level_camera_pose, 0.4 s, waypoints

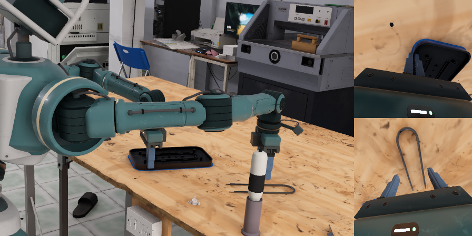R 289 528 1313, 0 100 1, 9 1 -100, 74. L -49 570 1409, 1 100 4, -27 -4 96, 3. Base. Camera 592, 2 28 96, 100 -6 0
R572632578500600501509501400074 L488642602501600504473496596003 B500500500

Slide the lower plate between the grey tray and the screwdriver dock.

L483642592499600500475500597000
